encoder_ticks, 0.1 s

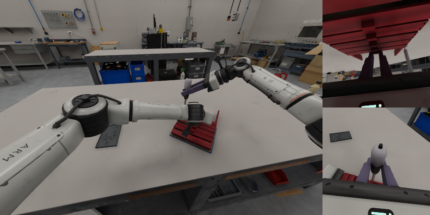R joints 86 31 -69 53 -62 67 -55, 683 -105 179, 28 77 -57, 94 -34 0, 30. L joints 90 -7 -102 69 -134 50 -109, 626 -191 61, 69 -37 -62, 47 88 0, 17. Torso joints 217. Base. Camera 158 3 443, 82 3 -57, 4 -100 0
3022,2397,1267,2646,1345,2816,1428,30,3077,1969,883,2837,518,2618,804,17,217,0,0,2048

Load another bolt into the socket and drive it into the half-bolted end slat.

3017,2399,1268,2649,1344,2811,1425,20,3077,1969,884,2837,519,2620,806,0,217,0,0,2048
